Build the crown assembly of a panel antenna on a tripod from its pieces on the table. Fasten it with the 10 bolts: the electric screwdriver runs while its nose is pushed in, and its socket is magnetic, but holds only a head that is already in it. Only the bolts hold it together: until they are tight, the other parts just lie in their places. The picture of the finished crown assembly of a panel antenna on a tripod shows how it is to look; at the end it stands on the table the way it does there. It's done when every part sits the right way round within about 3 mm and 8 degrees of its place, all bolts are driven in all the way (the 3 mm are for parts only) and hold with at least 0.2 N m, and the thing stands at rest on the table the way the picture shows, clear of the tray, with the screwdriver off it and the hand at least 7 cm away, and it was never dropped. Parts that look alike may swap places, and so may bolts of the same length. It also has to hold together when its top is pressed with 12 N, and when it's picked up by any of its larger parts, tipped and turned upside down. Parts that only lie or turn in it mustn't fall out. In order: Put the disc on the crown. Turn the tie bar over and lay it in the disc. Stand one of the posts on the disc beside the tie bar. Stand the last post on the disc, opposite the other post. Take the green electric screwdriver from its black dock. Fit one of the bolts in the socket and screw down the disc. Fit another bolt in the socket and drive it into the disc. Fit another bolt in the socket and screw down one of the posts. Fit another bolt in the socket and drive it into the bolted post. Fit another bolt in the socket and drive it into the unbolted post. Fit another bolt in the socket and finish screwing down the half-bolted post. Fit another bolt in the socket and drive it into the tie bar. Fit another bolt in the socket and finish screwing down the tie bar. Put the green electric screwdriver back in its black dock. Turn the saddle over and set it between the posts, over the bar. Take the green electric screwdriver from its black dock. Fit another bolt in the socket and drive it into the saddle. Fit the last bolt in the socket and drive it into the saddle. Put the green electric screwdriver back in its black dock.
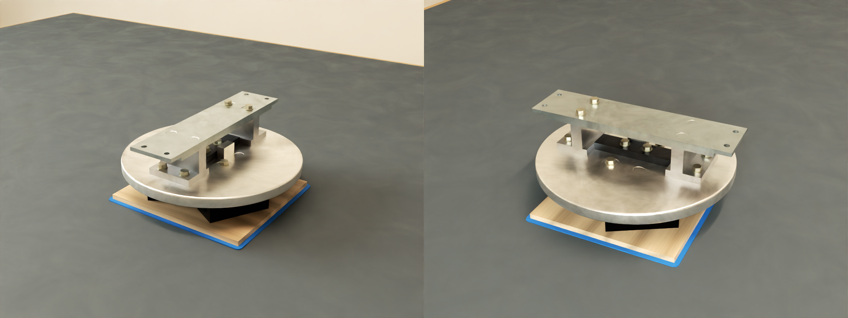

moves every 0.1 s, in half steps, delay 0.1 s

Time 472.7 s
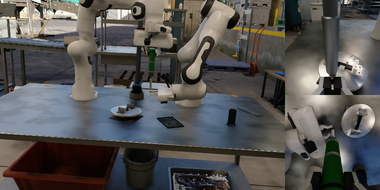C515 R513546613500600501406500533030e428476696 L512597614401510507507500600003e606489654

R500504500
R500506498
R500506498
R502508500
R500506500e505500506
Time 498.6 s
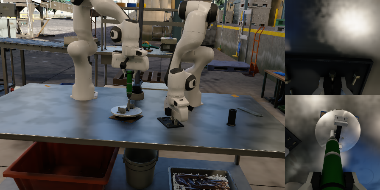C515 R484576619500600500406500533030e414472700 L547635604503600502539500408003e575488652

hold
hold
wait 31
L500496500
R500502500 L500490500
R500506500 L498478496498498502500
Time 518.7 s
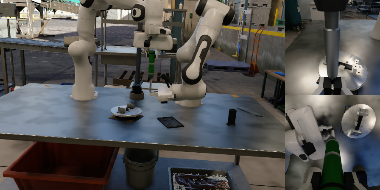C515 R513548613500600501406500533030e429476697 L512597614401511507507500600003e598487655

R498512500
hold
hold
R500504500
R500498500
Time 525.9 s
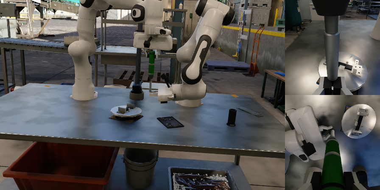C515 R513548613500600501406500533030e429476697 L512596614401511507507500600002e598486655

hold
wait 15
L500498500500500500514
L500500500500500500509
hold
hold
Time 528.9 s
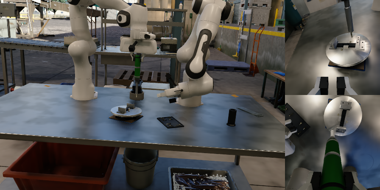C515 R493557630500600500406500533030e407471704 L523599612405529507518535592011e595481662

R462554547e460500507 L511522491433528468500
R477550530 L511520491435532467500
R489536513 L511522491439536465500
R496520502 L511522491441540465500
R498508500 L511522489445544467500
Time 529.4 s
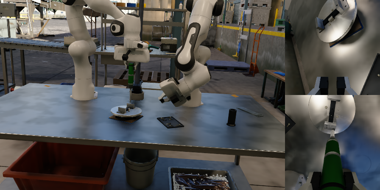C515 R485569639500600500406500533030e398471706 L527605609420560507555569548011e586477669

R500502500 L513522489447548466500
L513524491451550466500
L509518493464538473500e501504492
Le517504490
L500502500498502496500e525504490
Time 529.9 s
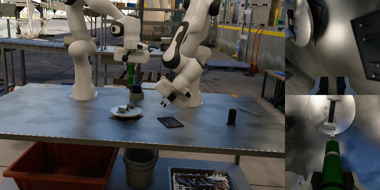C515 R485570639500600500406500533030e399471706 L530610607441581505580559492011e583477669

Le527506490
L500502500498502500503e529506489
L506508497487520491500
L511516493472542476500
L511520491465558469497
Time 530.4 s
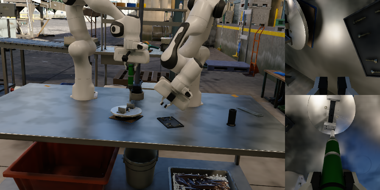C515 R485570639500600500406500533030e399471706 L531611606446584505582554480014e589479666

L511522489465564467500
L511522489471562466500
L511520489477560468500e475504490
L511518489481562468500
L513522489483566467500
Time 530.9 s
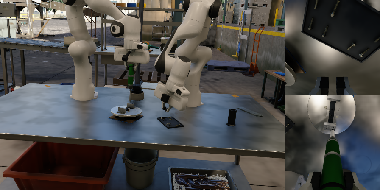C515 R485570639500600500406500533030e399471706 L534617604476597504565519426010e582480664

L511526491487564467500
L513532493491560469500
L510534495496544476500
L506534497499522488500
L502526500500508496500
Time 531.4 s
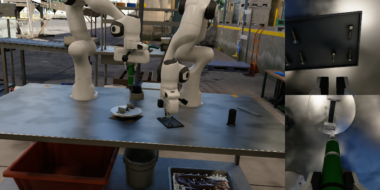C515 R485570639500600500406500533030e399471706 L537625601502600501522500403010e575483659

L500514500
hold
hold
hold
hold
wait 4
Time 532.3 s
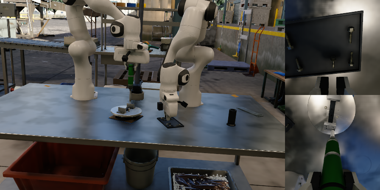C515 R485570639500600500406500533030e399471706 L537627601503600501521500402010e574485656

hold
hold
hold
hold
hold
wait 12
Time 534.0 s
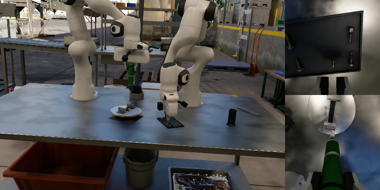C515 R485570639500600500406500533030e399471706 L537627601503600501521500402010e574485656

hold
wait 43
R500500500 L500504500
R498504500 L502510500500496500500
R498508500 L502516498500494500500
R500508500 L502518498500494500500
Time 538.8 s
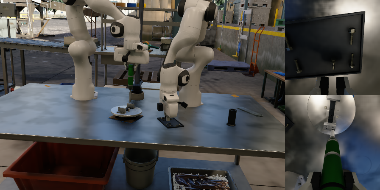C515 R485571639500600500406500533030e399471706 L537629601503600501522500403010e573486655

R500508500 L502516500500496500500
R500506502 L500510502
R498504502 L500506500
R500504500 L500504500
R500504500
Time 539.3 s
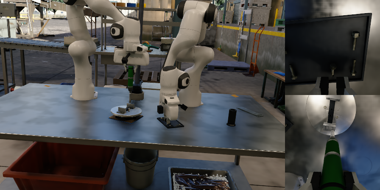C515 R485573639500600500406500533030e400471706 L537632601503600501525500403010e572488652

R500506500 L500502500
R500506502 L500502500
L500504500
hold
L500502498
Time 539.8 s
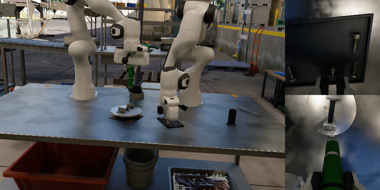C515 R485573639500600500406500533030e401471706 L537633601503600501525500403010e572488652

L500502498
L500504500
L500504502
hold
L502502500
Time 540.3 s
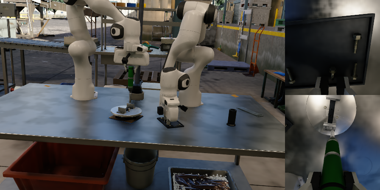C515 R485573639500600500406500533030e401471706 L537633601503600501525500403010e572489651

L502502500
L502504500
L500504500
L500504500
L500502500
hold
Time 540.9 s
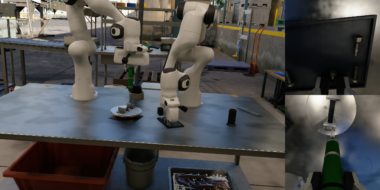C515 R485573639500600500406500533030e401471706 L537634601503600501525500403010e572489651

L500502500
L500504500
hold
hold
hold
L498500500500500500490
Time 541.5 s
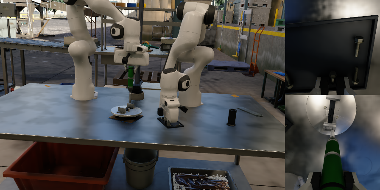C515 R485573639500600500406500533030e401471706 L537635601503600501525500403010e572490650

hold
hold
hold
R500498500
hold
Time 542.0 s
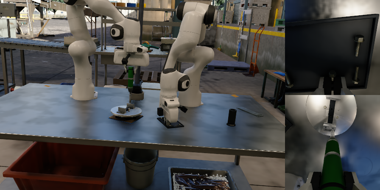C515 R485574639500600500406500533030e401471706 L537635601503600501525500403003e572490650

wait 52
Le512502495
Le519504492
Le521504492
R500500500 L500492500500500500500
L500482500
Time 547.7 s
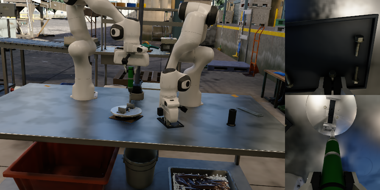C515 R485574639500600500406500533030e401471706 L537635601503600501525500403003e574490649

R500504500 L495470494500494502500
R500508500 L489460489501488506500
R500508500 L484442475501478512500
R500506500 L477426464504466518500
L468416459506454524500
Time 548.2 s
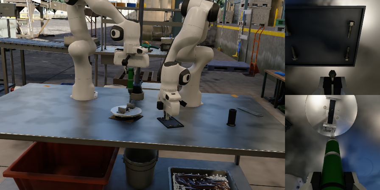C515 R485576639500600500406500533030e402471705 L535623598497600501537502407003e578485655

L460414459509444529500
R498502500 L459422465513438533500
L460436473519434534500
L467454491525434536500
L474470506527434536500
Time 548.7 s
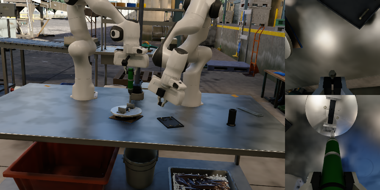C515 R485576639500600500406500533030e402471705 L524604589468595503576528441003e582480663

L479484518533436535500
R500504502 L482492526537440535500
L486494529543442534500
R500506500 L487494531545444534500
R498504500 L487494531549448534500
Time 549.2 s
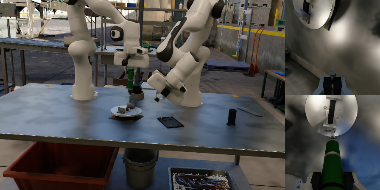C515 R485576639500600500406500533030e402471705 L519600595438578505578562504003e587479665

L489494531553452534500
R500504500 L491496531557456533500
R500504498500500502500 L491496531561460535500
L489496533563464535500
R498506500 L489496535565468535500
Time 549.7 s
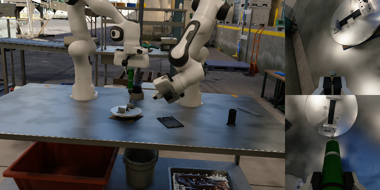C515 R485576639500600500406500533030e402471705 L516598603415552506543562566003e594480664

L487496535567472532500
L489496533569476532500
L491498531565482531500
R498506500 L494498525557486527500
L494496519542492520500
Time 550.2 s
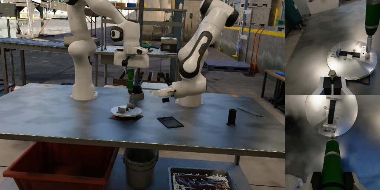C515 R485576639500600500406500533030e402471705 L513597612403521507511518598003e605487658

L495498512529496514500
L497500506515500509500
R500506500 L498500504
R500508500 L500500500500500500500
L500500500
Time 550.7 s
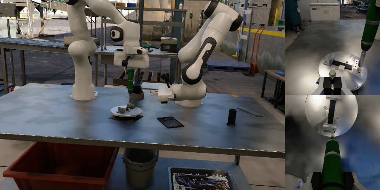C515 R485577639500600500406500533030e403471705 L512597614401510507508501600003e610492654

hold
hold
hold
hold
hold
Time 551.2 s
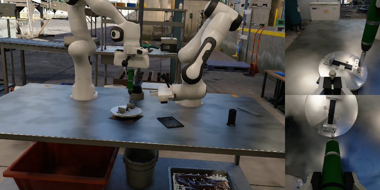C515 R485577639500600500406500533030e403471705 L512597614401511507507500600003e610491654

hold
hold
hold
R498506500
hold
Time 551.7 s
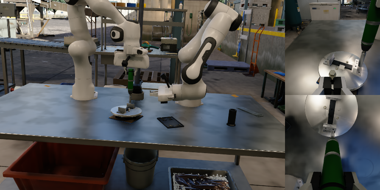C515 R485577639500600500406500533030e403471705 L512597614401511507507500600003e610491654

hold
R498506500
hold
hold
R498506500
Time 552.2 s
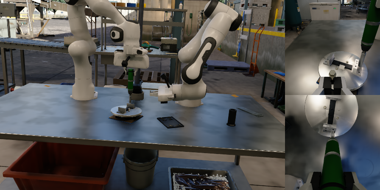C515 R485577639500600500406500533030e403471705 L512597614401511507507500600003e610491654

hold
R498508500
hold
hold
hold
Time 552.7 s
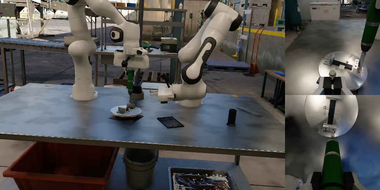C515 R485578639500600500406500533030e403471705 L512597614401511507507500600003e610491654

R500506500
hold
hold
R498506500
R498508500
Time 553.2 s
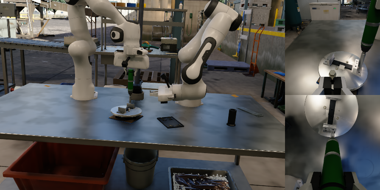C515 R485578639500600500406500533030e403471705 L512597614401511507507500600003e610491654

hold
hold
hold
hold
hold
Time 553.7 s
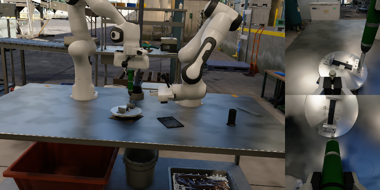C515 R485578639500600500406500533030e403471705 L512597614401511507507500600003e610491654

R498506500
hold
hold
R500506500
hold
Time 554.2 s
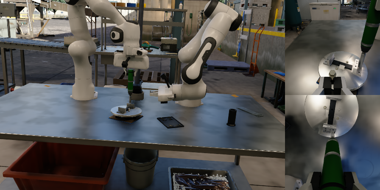C515 R485578639500600500405500533030e403471705 L512597614401511507507500600003e610491654

hold
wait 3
R498508502
hold
hold
hold
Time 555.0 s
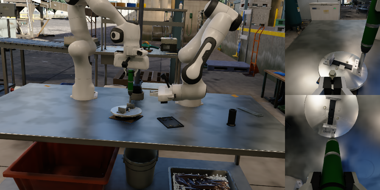C515 R485578639500600500406500533030e404471705 L512597614401511507507500600003e610491654

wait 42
R500504500
R500496500
R500484502
R502470498
R507454491
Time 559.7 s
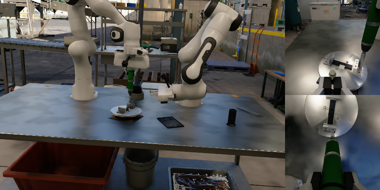C515 R485577639500600500406500533030e403471705 L512597614401511507507500600003e610491654

R520440478
R535430469
R547428460
R554430455
R556432449
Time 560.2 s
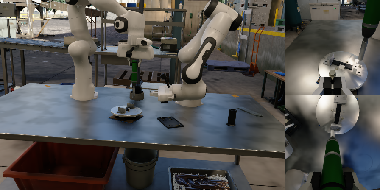C515 R492562633499600500406499533030e405471705 L512597614401511507507500600003e610491654

R555434443
R557436441
R559438445
R554454449
R542476456
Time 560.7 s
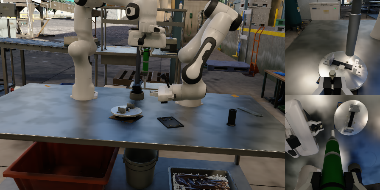C515 R507545619499600501406499533030e420474700 L512597614401511507507500600003e610491654

R524502474
R509514493
R502514502
R500506502 Le508504499
L500498500
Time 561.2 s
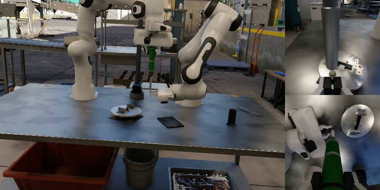C515 R513544613499600500406499533030e428476697 L512597614401511507507500600003e610491654

hold
R500498500
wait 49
R500502500
R500506502
R500508502
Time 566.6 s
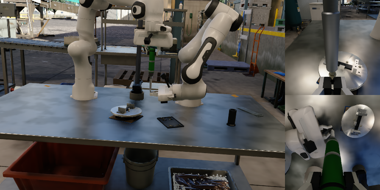C515 R513545613500600500406500533030e428476697 L512596614401511507507500600003e611492654

R500504500
R500504498
R500506498
R500508500
R500510500
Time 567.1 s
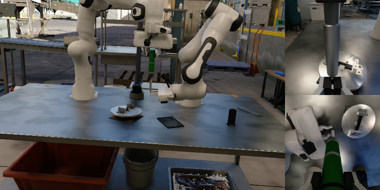C515 R513547613500600500406500533030e428476697 L512597614401511507507500600003e611492654

R500512500
R500512500
R500512500
R500514502
R498514502
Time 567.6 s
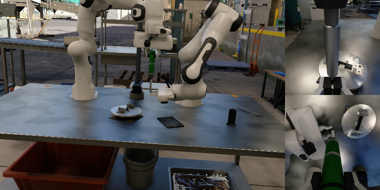C515 R513548613500600500406500533030e429476696 L512597614401511507507500600003e611492654

R498514502
hold
hold
R500504500
R500500498 L500498500
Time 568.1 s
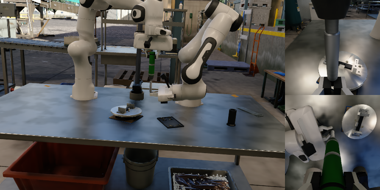C515 R513549613500600500405500533030e428476697 L512597614401511507508500600003e611492654

R500500500
R498502500
hold
hold
hold
hold
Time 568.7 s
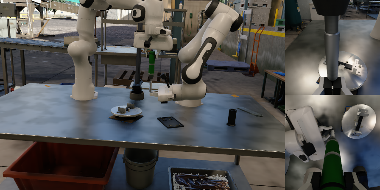C515 R513548613500600500406500533030e428476696 L512597614401511507507500600002e611492654

hold
hold
hold
hold
hold
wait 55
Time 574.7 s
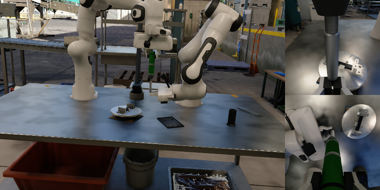C515 R513549613500600500406500533030e428476696 L512597614401511507507500600002e611492654

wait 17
L500498500500500500515
L500500500500500500509
hold
hold
hold
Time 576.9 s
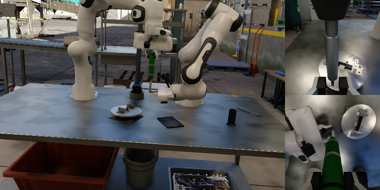C515 R513549613499600500406499533030e429477696 L512597614401511507507500600014e611492654

L500500500500500500497
hold
L500500500500500500494
L502500500
R490496503 L512500499
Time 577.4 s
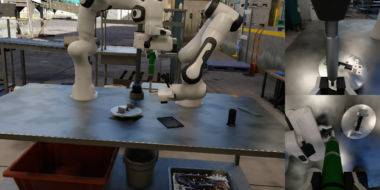C515 R513549613499600500406499533030e429477696 L512597614401511507507500600010e611492654

R474496506 L526498500500500500514
R458504520 L544496496
R449518537 L560492495500500502495
R447528557 L564492494
R441532565 L562494497
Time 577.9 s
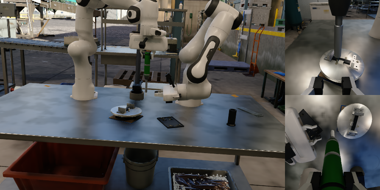C515 R506551618500600500406500533030e421474699 L520596613401511507507500600024e612489658

R444538569e424488523 L548496498
R450542569 L532496497
R459548556 L516498499
R471550537 L508500499
R485544517
